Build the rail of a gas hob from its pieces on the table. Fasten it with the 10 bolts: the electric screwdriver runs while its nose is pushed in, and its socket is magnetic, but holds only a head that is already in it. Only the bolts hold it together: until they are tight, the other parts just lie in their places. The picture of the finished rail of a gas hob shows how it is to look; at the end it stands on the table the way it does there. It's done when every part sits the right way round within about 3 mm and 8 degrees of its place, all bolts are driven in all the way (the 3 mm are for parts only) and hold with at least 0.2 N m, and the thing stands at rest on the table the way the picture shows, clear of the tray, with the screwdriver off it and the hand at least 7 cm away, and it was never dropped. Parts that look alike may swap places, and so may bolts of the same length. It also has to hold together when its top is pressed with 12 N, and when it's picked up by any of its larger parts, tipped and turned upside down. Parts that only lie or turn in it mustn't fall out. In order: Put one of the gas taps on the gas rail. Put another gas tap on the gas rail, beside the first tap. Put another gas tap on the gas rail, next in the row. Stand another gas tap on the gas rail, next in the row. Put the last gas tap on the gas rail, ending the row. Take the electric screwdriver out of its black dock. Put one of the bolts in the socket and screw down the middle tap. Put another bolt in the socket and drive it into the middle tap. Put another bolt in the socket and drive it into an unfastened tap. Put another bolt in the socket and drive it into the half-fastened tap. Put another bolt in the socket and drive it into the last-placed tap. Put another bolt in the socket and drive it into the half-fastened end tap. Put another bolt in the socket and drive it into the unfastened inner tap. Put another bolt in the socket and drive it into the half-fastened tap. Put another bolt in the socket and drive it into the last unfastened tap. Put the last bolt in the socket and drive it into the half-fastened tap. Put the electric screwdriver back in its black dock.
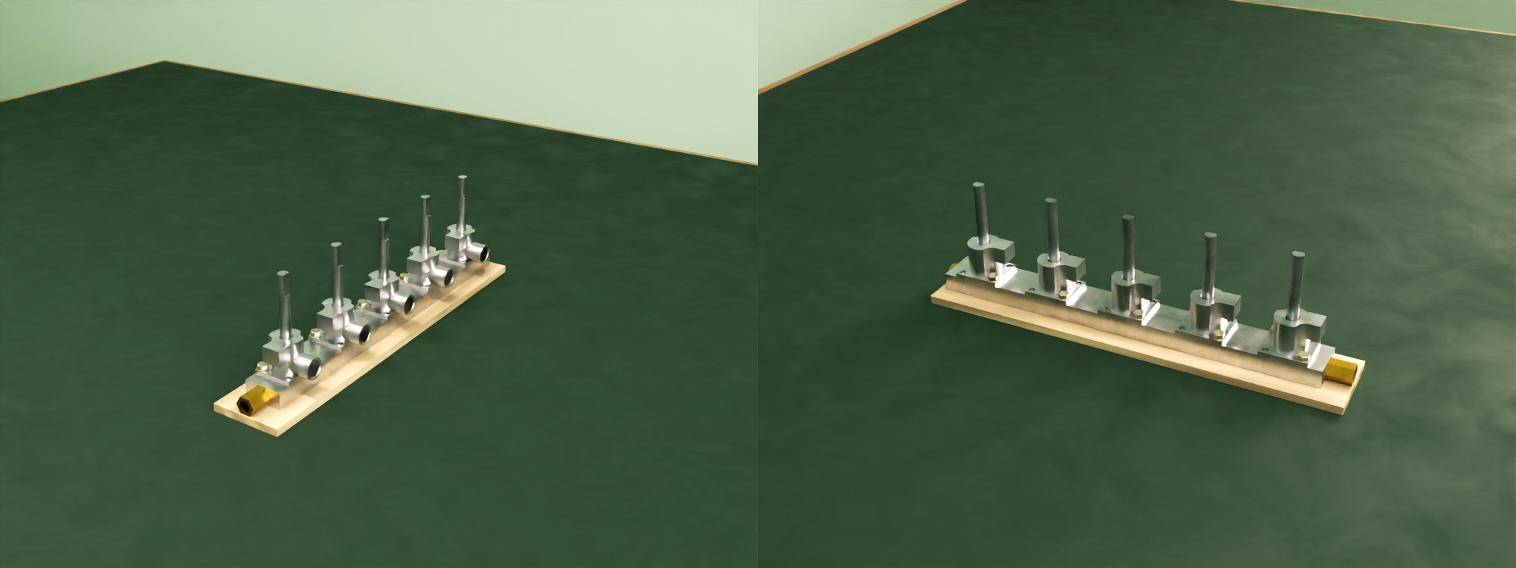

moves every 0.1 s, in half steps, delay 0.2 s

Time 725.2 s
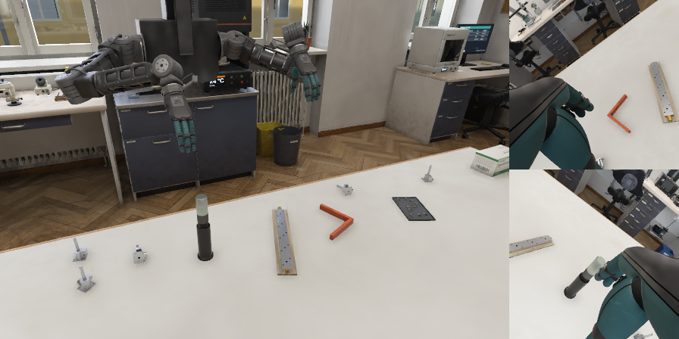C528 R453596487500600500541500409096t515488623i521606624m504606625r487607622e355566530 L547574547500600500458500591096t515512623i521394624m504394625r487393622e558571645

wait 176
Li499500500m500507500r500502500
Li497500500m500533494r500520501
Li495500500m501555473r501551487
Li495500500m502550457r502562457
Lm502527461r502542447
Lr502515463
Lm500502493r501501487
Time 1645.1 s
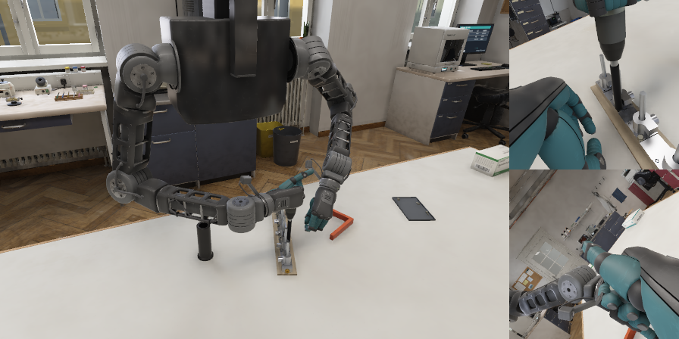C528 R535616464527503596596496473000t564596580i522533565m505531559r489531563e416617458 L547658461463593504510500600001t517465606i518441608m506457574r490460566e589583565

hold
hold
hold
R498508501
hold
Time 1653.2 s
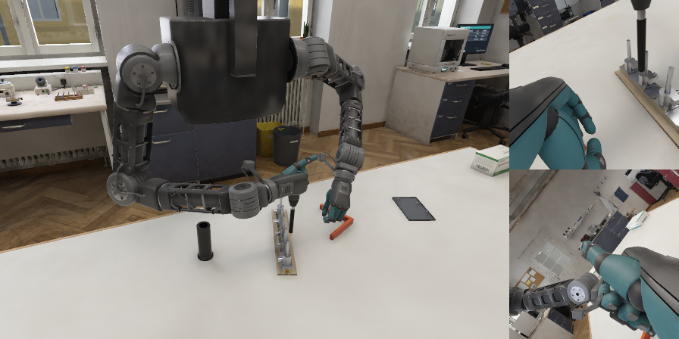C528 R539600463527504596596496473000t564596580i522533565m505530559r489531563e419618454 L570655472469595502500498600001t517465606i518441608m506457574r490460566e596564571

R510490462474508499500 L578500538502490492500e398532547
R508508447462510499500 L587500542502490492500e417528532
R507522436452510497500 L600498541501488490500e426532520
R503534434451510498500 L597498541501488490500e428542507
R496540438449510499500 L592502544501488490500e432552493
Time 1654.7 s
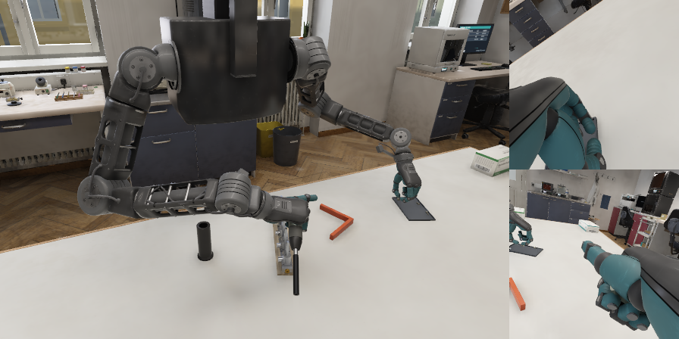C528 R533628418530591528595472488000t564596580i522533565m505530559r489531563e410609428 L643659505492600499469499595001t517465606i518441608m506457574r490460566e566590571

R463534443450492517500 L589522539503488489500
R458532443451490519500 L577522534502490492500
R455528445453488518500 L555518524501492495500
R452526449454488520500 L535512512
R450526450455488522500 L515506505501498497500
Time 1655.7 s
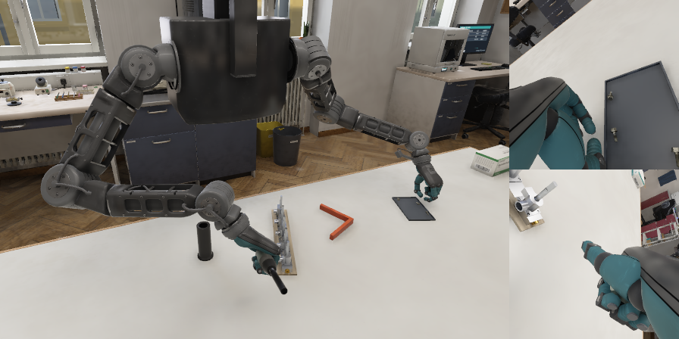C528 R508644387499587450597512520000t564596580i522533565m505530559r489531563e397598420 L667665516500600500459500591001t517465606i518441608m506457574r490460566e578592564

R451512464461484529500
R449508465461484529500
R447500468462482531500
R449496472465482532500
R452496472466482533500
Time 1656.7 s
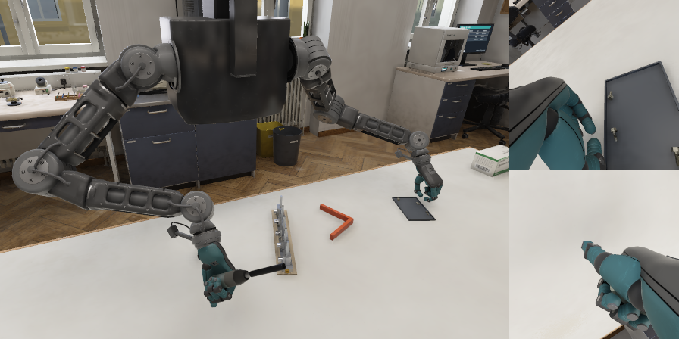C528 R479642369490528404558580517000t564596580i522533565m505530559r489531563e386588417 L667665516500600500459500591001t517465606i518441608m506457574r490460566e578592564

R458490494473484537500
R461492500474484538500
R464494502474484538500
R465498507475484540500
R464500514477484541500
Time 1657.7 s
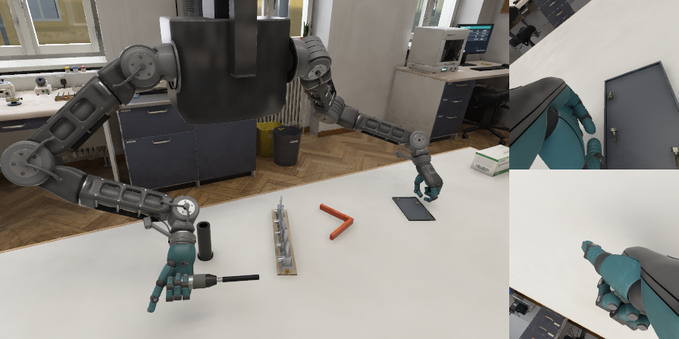C528 R462639374517484403492598483000t564596580i522533565m505530559r489531563e380584420 L667665516500600500459500591001t517465606i518441608m506457574r490460566e578592564

hold
hold
hold
R502500499503500498500
hold
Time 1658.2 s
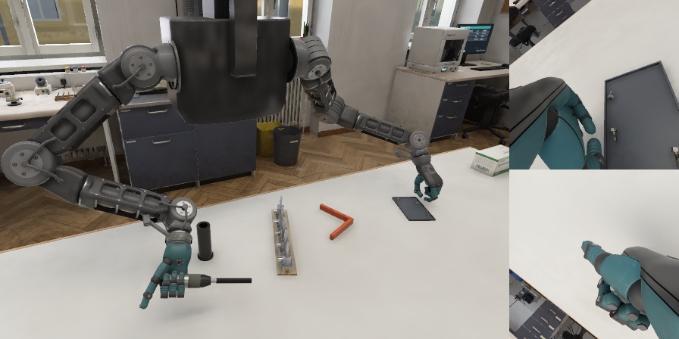C528 R460639375520482404486597478000t564596580i522533565m505530559r489531563e379584421 L667665516500600500459500591001t517465606i518441608m506457574r490460566e578592564

R500498500
hold
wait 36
Lt500503500i499498500
L501498495499500498500t499515500i498486499
L502498487496500498500t498521503i497479502
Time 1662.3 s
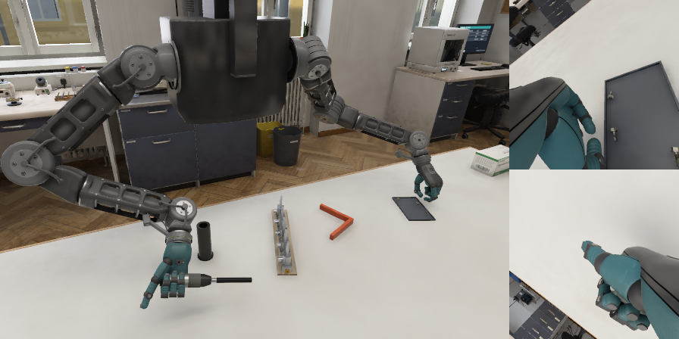C528 R460639375520482404486597479000t564596580i522533565m505530559r489531563e379584420 L667665516500600500459500591002t517465606i518441608m506457574r490460566e578592564

L501496478491500496500
L502496471485500495500t499509502
L503498468484500493500
L503500468486500492500
L502504476490500494500
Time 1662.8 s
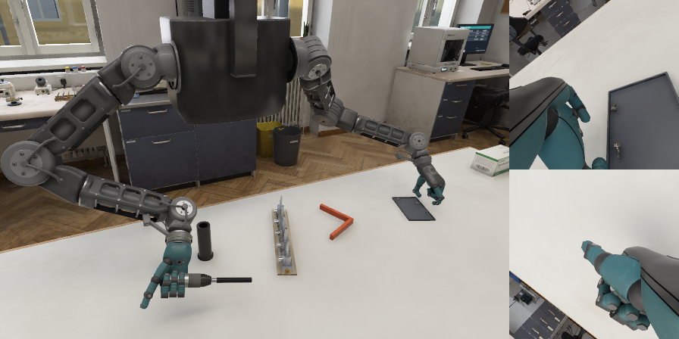C528 R460639375520482404486597479000t564596580i522533565m505530559r489531563e379584420 L668665510504600491459510591033t515486609i515420610m506457574r490460566e576596561

L500510488
L500514496
L498512497
L494510494
L493508492
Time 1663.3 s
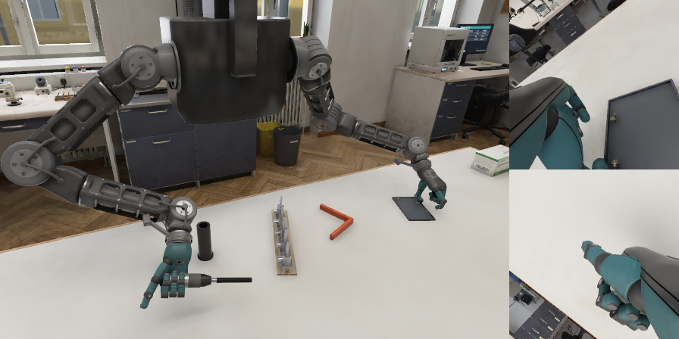C528 R460639375520482404486597479000t564596580i522533565m505530559r489531563e379584420 L668667506506599486459515590033t516486609i515420610m506457574r490460566e575598558

L491506492
L488504491
L485502490
L489496493t501498498i501502497
L495488499500498500500t502488497i502512497
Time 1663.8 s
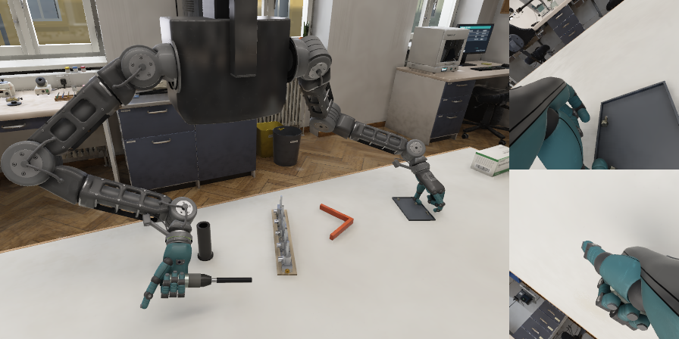C528 R460639375520482404486597479000t564596580i522533565m505530559r489531563e379584420 L665668503506599487459515590033t515486609i515420610m506457574r490460566e574599558

L499478505501498502500i502512498
L499478522506494503500t501490499i501512500
L501484538510490506500t500493499i501512500
L500492548514488508500t500495500i500505500
L498496552514488508500i501505500
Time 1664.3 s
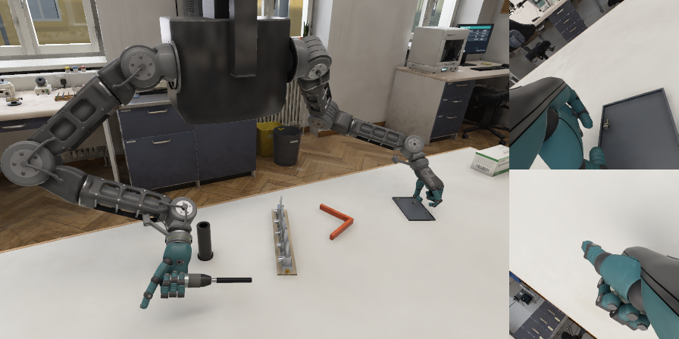C528 R460639375520482404486597479000t564596580i522533565m505530559r489531563e379584420 L664664508505599491455510589012t517473607i517435608m506457574r490460566e572596563

L499500542513490506500t500494500i500503500
L497506527t500504499i500502499m500500499
L498506513504498502500t500503499i500503499m500500498r500500499
Lt500503500r500500498
hold
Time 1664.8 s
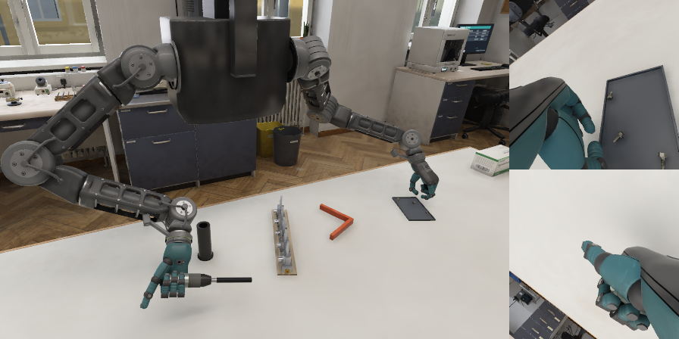C528 R460639375520482404486597479000t564596580i522533565m505530559r489531563e379584420 L664664518500600500448500586008t517471606i518440607m506457573r490460566e572593566

Li500501500m500499499
Lr500500499
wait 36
L496502498t501495498i501504498
L490506494t501490496i502509495m500500498r500499498
L482514489t501487494i502512493m500500497r500500497
L477522488499502498500t501490496i501507496m500500497r500500497
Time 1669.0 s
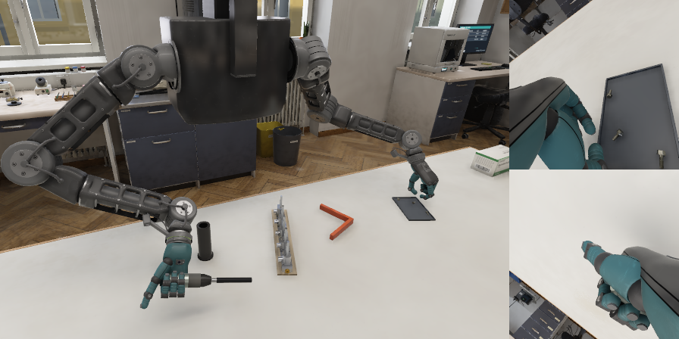C528 R461639375520482404486597479000t564596580i522533565m505530559r489531563e379584420 L663665517500600500448500586000t518466605i519446605m506456571r490459563e571593566

L481524490t500502504i498491505m500500505r500501505
L491524496500500500500
L499518498m500500505
L499516503i499495504
L498512501i499498501
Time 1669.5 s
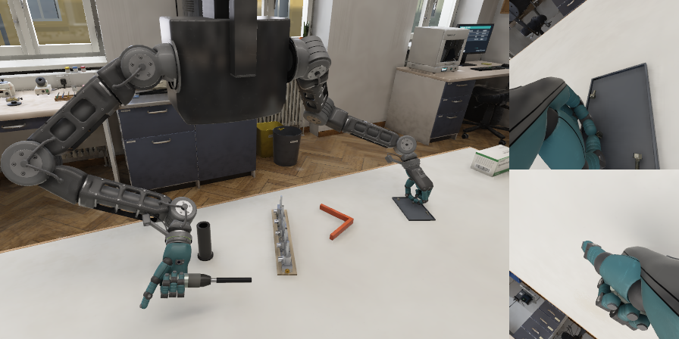C528 R461639375520482404486597479000t564596580i522533565m505530559r489531563e379584420 L659670515500600500449500586000t518464606i519443607m506456574r490460566e569595565

hold
Lt499498500i499501501
Lt500496500i500503501
hold
Lt500497500i500503501
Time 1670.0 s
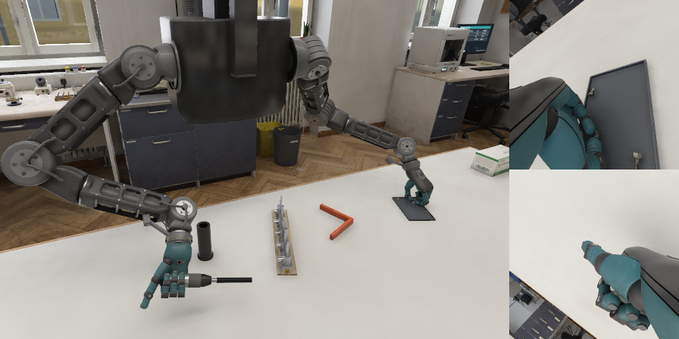C528 R461639375520482404486597479000t564596580i522533565m505530559r489531563e379584420 L659671515501600500449500586000t517462606i519444607m506456574r490460566e569595565

Lt500497500i500504501
Lt500498498i500502499m500500499r500500499
Lt502491494i502508495m500500497r500500497
Lt502485489i503514490
Lt502484489m500500497r500500497
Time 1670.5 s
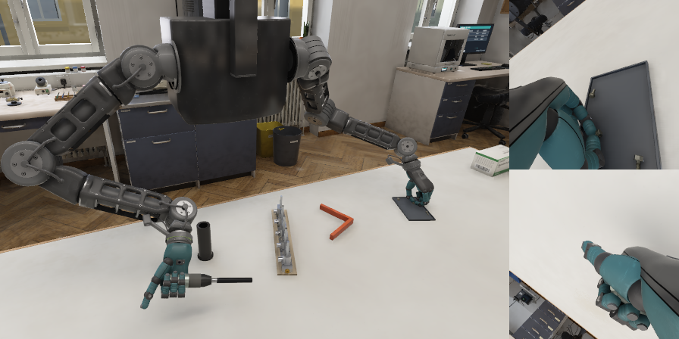C528 R461639375520482404486597479000t564596580i522533565m505530559r489531563e379584420 L660671515501600500449501586000t518460606i519445607m506456574r490460566e569595565

Lt501485490i502514491m500500497r500500497
L498502504t501489494i502511495m500500497r500500497
L499498503t500495498i501507497m500500497r500500497
L499490503t500500501i500502500m500500497r500499497
L498482501t500501501i500501500m500500497
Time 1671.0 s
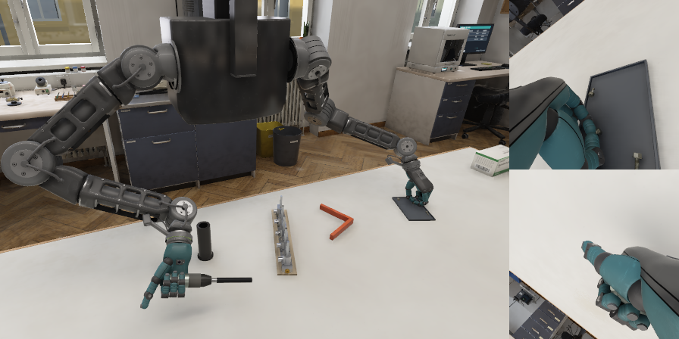C528 R461639375520482404486597479000t564596580i522533565m505530559r489531563e379584420 L659671515500600500449500586000t518459604i519446607m506456569r490460561e569595565

L498472501m500500497r500499498
L498466501i500500499m500500499r500499500
L498474501t500499500i500501499m500500501
L500488500m500500502r500500502
Lm500500502
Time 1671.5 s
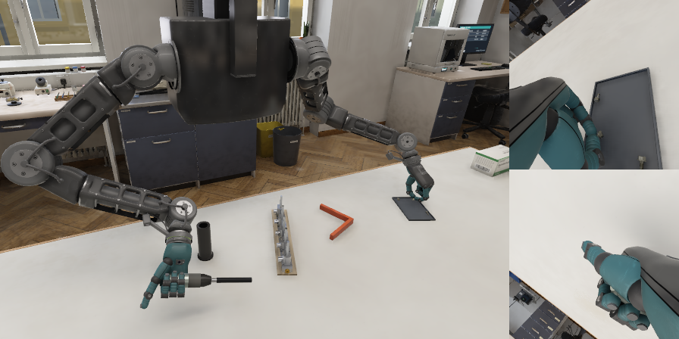C528 R460639375520482404486597479000t564596580i522533565m505530559r489531563e379584420 L659664516500600500449500586000t518460605i519446607m506456565r490458558e568593568

Lm500500502
hold
hold
hold
hold
hold
Lr500500501
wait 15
Li500502499
hold
hold
hold
hold
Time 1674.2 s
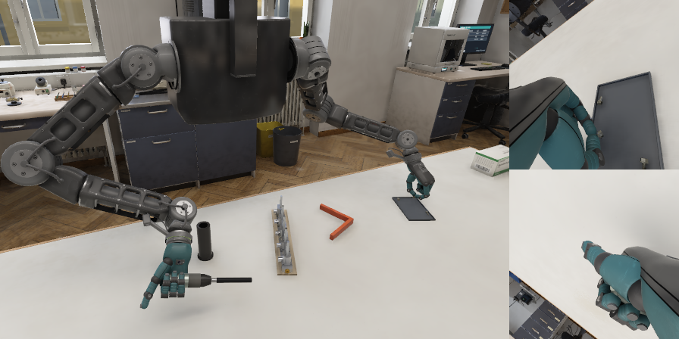C528 R460639375520482404486597479000t564596580i522533565m505530559r489531563e379584420 L659664516500600500449500586000t518460606i519446607m507456568r490459561e568593568

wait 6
L496498493
L491498484499500503500
L482494473499502505500e503496505
L476490463497502506500
L469488451498502508500
L461490440497502511500
L454490428495504512500
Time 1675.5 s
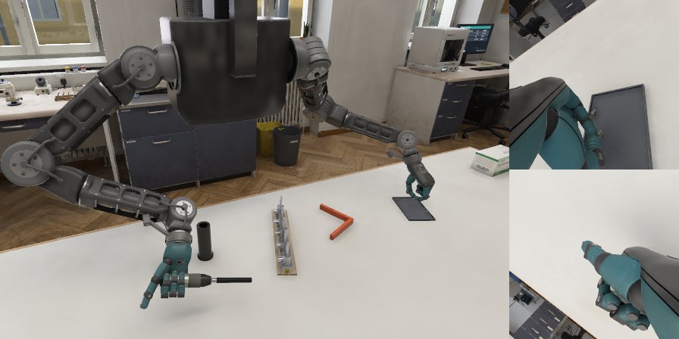C528 R461639375520482404486597479000t564596580i522533565m505530559r489531563e379584420 L655662509497600499450499586000t518460606i519446607m507456568r490459561e568593568

L446490418496504514500
L442490416496504514500
L442492416496506514500
L440494417495506512500
L439494418495506512500
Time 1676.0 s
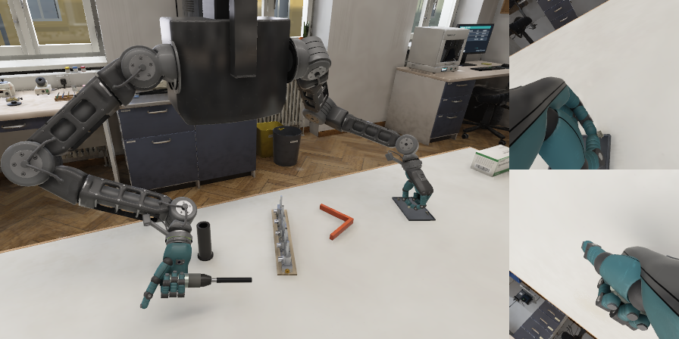C528 R460639375520482404486597479000t564596580i522533565m505530559r489531563e379584420 L640659488485599496453496588000t518460606i519446607m507456568r490459561e569595566

L437494419495506512500
L437494419497506511500
L435494420497506511500
L433490421497506511500
L431488420497506511500
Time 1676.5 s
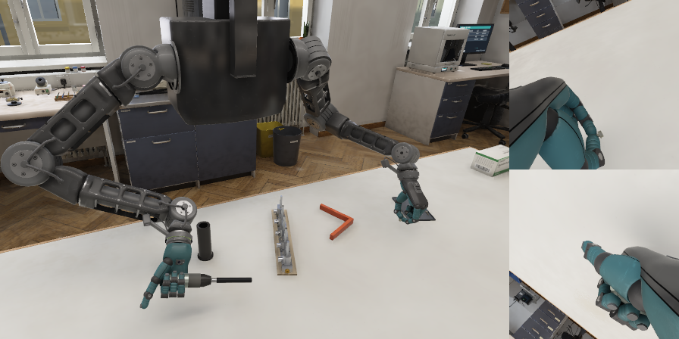C528 R460639375520482404486597479000t564596580i522533565m505530559r489531563e379584420 L621658464473596495459494591000t518460606i519446607m507456568r490459561e570600559

L429488421496506509500
L425488423496506509500
L422488425496508509500
L422488425495508507500e490526455
L423488427495508507500
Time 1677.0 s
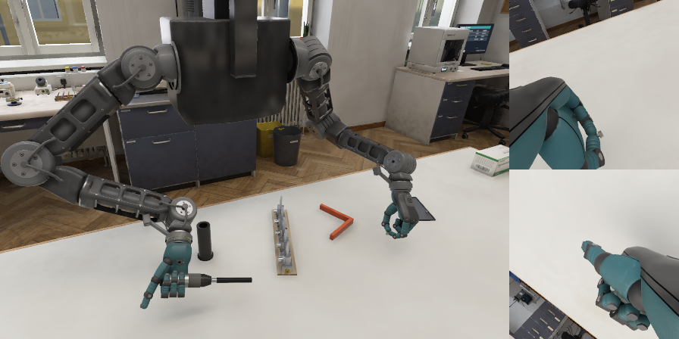C528 R460639375520482404486597479000t564596580i522533565m505530559r489531563e379584420 L603655445465594494464493593000t518460606i519446607m507456568r490459561e571606550

L421488430496508509500
L420488433497508506500
L416488435497508506500
L412486435497508506500e475524450
L413488437496508505500
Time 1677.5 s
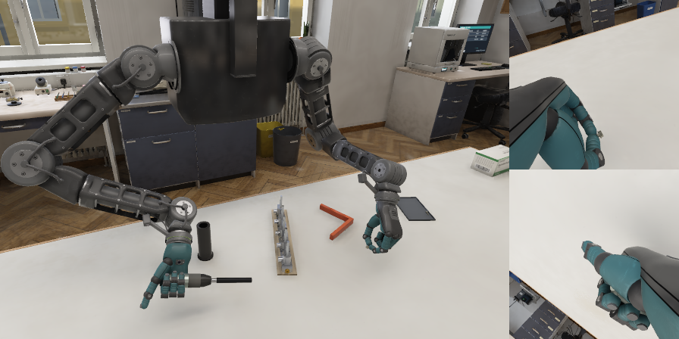C528 R460639375520482404486597479000t564596580i522533565m505530559r489531563e379584420 L579651425458591494473494596000t518460606i519446607m507456568r490459561e568613537

L413490442494510506500
L411492450494510506500
L408492456496510505500
L403494459496510505500e480508470
L402496462494510506500e491506473
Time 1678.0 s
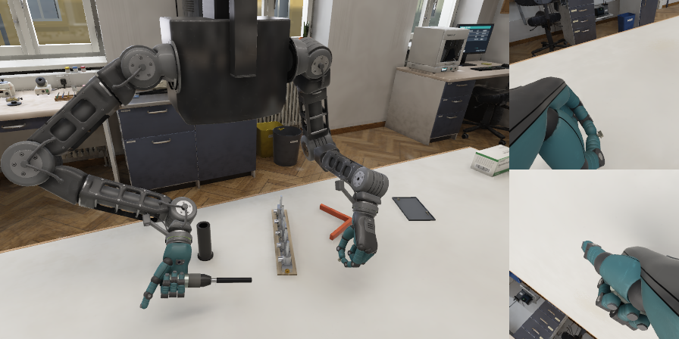C528 R461639375520482404486597479000t564596580i522533565m505530559r489531563e379584420 L555648410453588495482496598000t518460606i519446607m507456568r490459561e561617525

L402504466493510504500e503504473
L404510470495510503500e503504473
L409512474495510503500e505500472
L415514477495508503500e503500473
L426516485497506502500e499502478
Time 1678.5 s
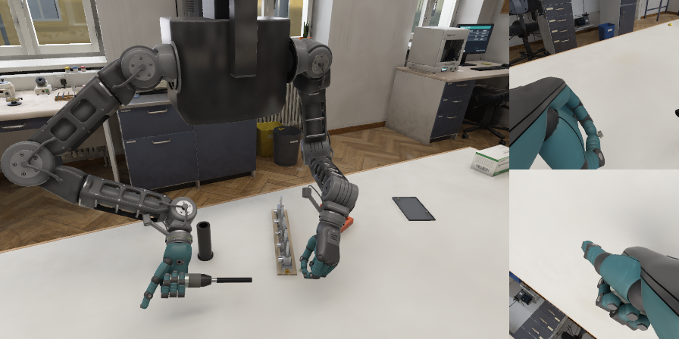C528 R460639375520482404486597479000t564596580i522533565m505530559r489531563e379584420 L531649402450587495490500600000t518460606i519446607m507456568r490459561e560618518

L436514489497506502500e504502479
L449512492e504500484
L464510493498502501500e507498484
L476504495e512498489
L487500498
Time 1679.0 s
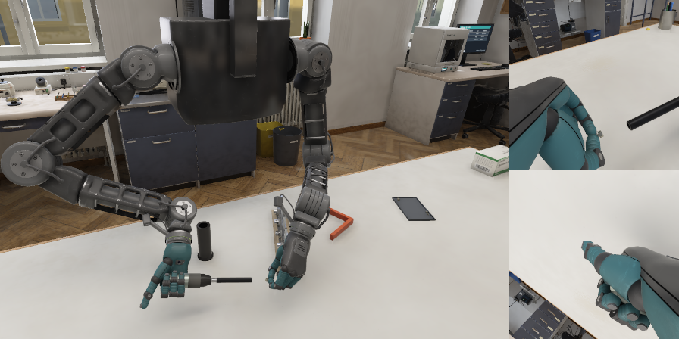C528 R460639375520482404486597479000t564596580i522533565m505530559r489531563e379584420 L514653398449586495495503600000t518460606i519446607m507456568r490459561e561618512

L496498500e507498496
hold
hold
hold
hold
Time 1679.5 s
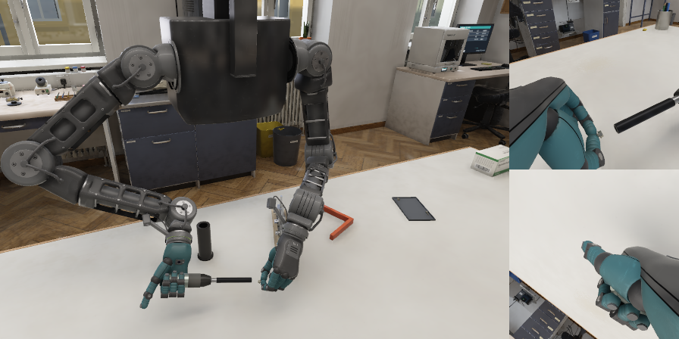C528 R460639375520482404486597479000t564596580i522533565m505530559r489531563e379584420 L511653398449586495496503600000t518460606i519446607m507456568r490459561e563618511

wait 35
L498500501502500499500
L497498502506502499500
L492496502510502497500
L489494502513502495500e504498475
L488494500513502495500
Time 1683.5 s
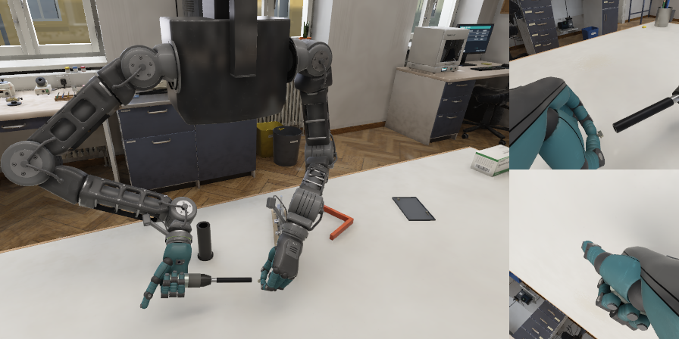C528 R460639375520482404486597479000t564596580i522533565m505530559r489531563e379584420 L510653399450587500497498600000t518460606i519446607m507456568r490459561e562618510

L493496500510502497500e514496476
L491496501506502499500
hold
L496498500
L497500499
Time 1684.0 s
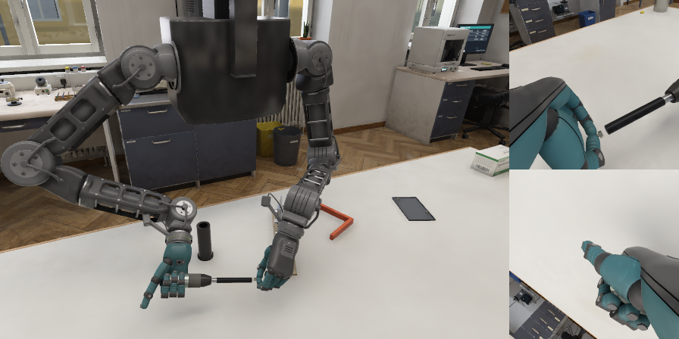C528 R461639375520482404486597479000t564596580i522533565m505530559r489531563e379584420 L508652399452588506498491600000t518460606i519446607m507456568r490459561e564617505

hold
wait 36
Lt500498500i500503499
L497498499t500498499m500500499r500500499
L495496499i501503498m500499498r500499498
L492498498t501497499i501504498r500499497
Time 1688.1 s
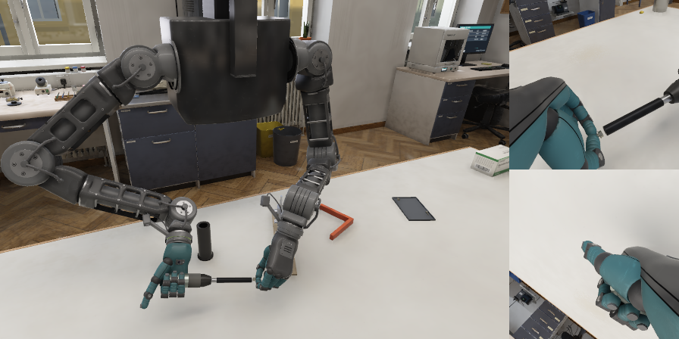C528 R460639375520482404486597479000t564596580i522533565m505530559r489531563e379584420 L508652399452588506498492600000t518460606i519446607m507456568r490459561e564618505

L495500499m500499498
L497502499
L499502498t500497499
L498504497
L498504497e507498496
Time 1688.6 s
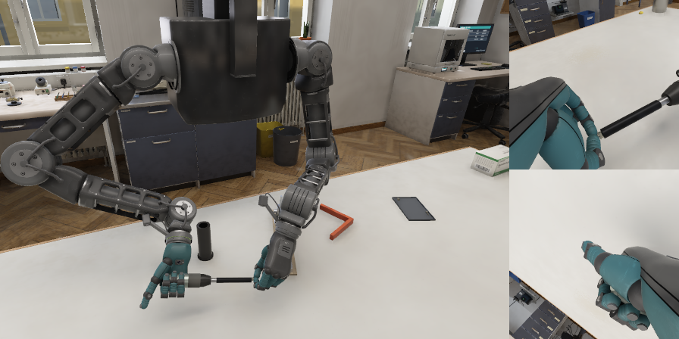C528 R460639375521482404486597479000t564596580i522533565m505530559r489531563e379583420 L507652399452588506498492600000t518460606i519447608m507455565r490458558e563618504

L499504498500498496500
L501504497501496490500e510498490
L497500499503492485500e511496482
L500496500504490479500
L499492503507488475500e498496476
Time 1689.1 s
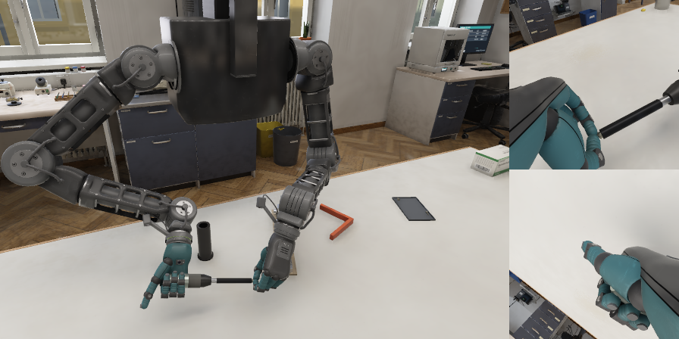C528 R460640375520482404486597479000t564596580i522533565m505530559r489531563e379584420 L506653398456590506496491600000t518460606i519447608m507455565r490458558e565617502

L498492504508490477500e504494467
L500494500514496488500
L501498497520500498500
L498500497523502503500
L496500498521504504500
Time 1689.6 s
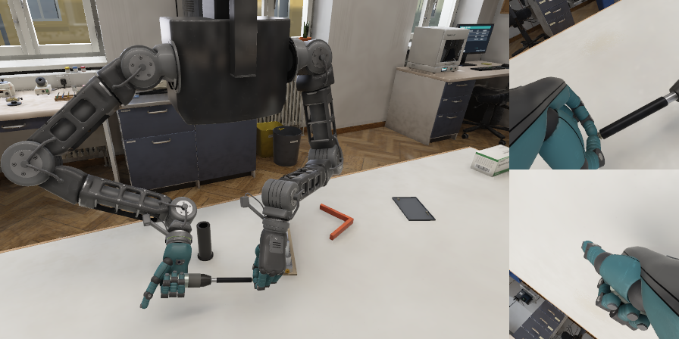C528 R461639375520482404486597479000t564596580i522533565m505530559r489531563e379584420 L507652399471595512486484598000t518460607i519447608m507455565r490458558e564616494

L500500500513502502500
hold
hold
hold
hold
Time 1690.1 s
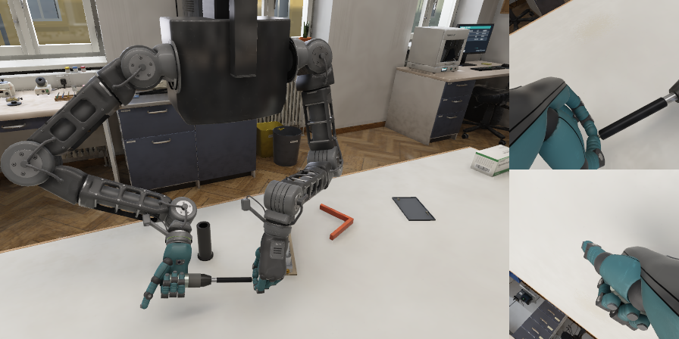C528 R461639375521482404486597479000t564596580i522533565m505530559r489531563e379584420 L507651399469592523488472595000t518460607i519447608m507455565r490458558e563615490

hold
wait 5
Lt501497498
hold
hold
Lt500496498
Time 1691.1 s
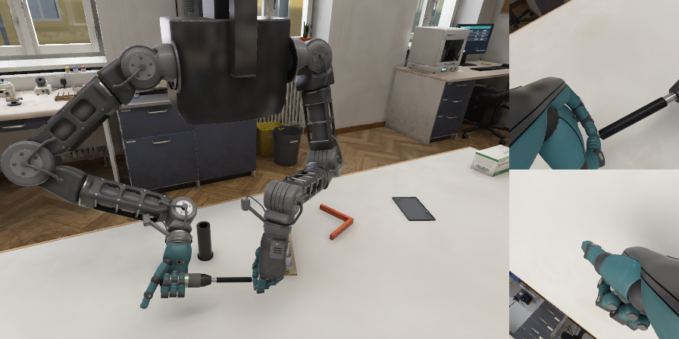C528 R460639375521482404486597479000t564596580i522533565m505530559r489531563e379584420 L507651399469592523488472595000t518460607i519447608m507455565r490458558e563615490

hold
Lt500497499i500502498
Lt500498499m500501501
L502500499i500501499m500501502r500501501e510498497
L507502500r500501502
L517502502t500499499m500500502r500501503e525494499
L525502504m500500502
